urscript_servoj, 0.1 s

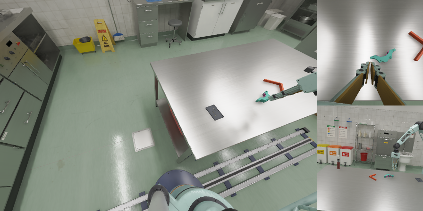R joints 11 39 99 25 39 101, 861 -81 111, 16 23 -96, 75 -66 -3, 6. Torso joints 8. Base. Head 38 56. Camera 36 253 666, 44 35 -83, 62 -79 0
servoj([0.1992, 0.6826, 1.7192, 0.4313, 0.6758, 1.7649])
rq_move(246)
set_torso([0.008])
set_base([0.000, 0.000, 0.0000])
set_head([0.6657, 0.9739])

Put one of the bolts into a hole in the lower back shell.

servoj([0.2673, 0.7198, 1.7152, 0.6713, 0.6422, 1.5355])
